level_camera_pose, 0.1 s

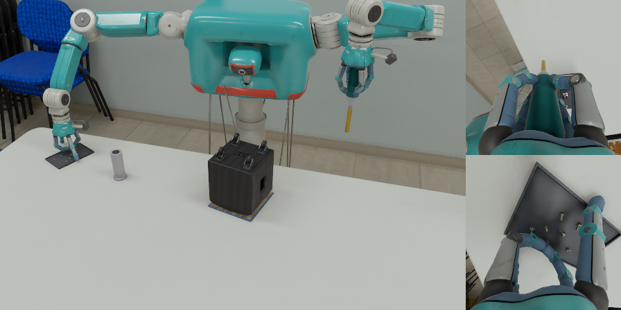R -626 924 1459, 0 100 0, -81 0 -59, 0, tips 0 -5 111, 84 0 118, 0 6 111, -76 0 121. L 324 539 1148, 1 100 0, 15 0 -99, 27, tips 0 20 122, 20 0 122, 0 -20 122, -21 0 122. Base. Camera 1693, -1 55 84, 100 1 0
R344731615500600500419500441000t500500500i500500500m500500500r500500500 L581635537501600500515500401027t500500500i500500500m500500500r500500500 B500500500

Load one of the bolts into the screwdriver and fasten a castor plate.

R343731615500600500419500441000t500507494i500500499m500488491 L581634537501600500515500401012t500470480i459502462m497541467r542502462
